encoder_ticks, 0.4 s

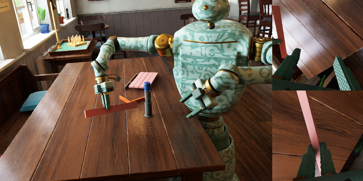R joints 55 92 -53 112 116 -67 59, 455 -419 144, 32 29 -90, 32 86 39, 10. L joints 101 33 -89 98 133 -63 36, 500 -7 232, -6 -69 -72, 60 55 -58, 62. Torso joints 259. Base. Camera 1346 214 683, -82 -43 -39, -44 90 -6
2674,3090,1443,3326,3369,1286,2717,10,3201,2421,1032,3167,3559,1328,2455,62,259,0,0,2048

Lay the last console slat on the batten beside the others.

2693,2995,1475,3420,3247,1317,2886,0,3199,2423,1032,3169,3556,1331,2454,62,260,0,0,2048
